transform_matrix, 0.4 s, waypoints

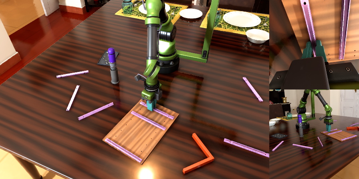R 366 58 21, -1 0 -100, 98 -20 -1, 13. Camera 1064 321 819, -66 -33 -68, -41 91 -4
matrix: 0.202 0.979 -0.009 0.366 0.979 -0.202 0.002 0.058 0.000 -0.009 -1.000 0.021; gripper: 0.013

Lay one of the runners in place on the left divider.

matrix: 0.210 0.978 -0.006 0.366 0.978 -0.210 0.004 0.058 0.003 -0.007 -1.000 0.025; gripper: 0.009
